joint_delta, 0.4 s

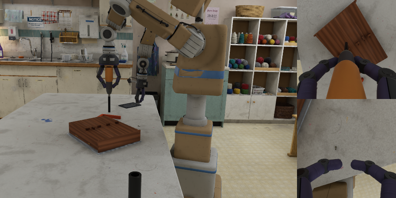R joints 109 -3 -129 107 -48 4 -71, 339 -93 133, 7 -1 -100, -7 -100 1, 13, tips 0 -15 130, 0 15 131. L joints 126 19 -122 101 -65 28 11, 402 204 284, 0 0 -100, 92 38 0, 24, tips 0 20 146, 0 -20 146. Torso joints 539. Base. Camera -100 1341 506, 25 -94 -23, -96 -27 3

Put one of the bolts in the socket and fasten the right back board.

R500505498503502497498501t500500500i500501500 L501495502497499503502485t500473487i500541475 B488543479
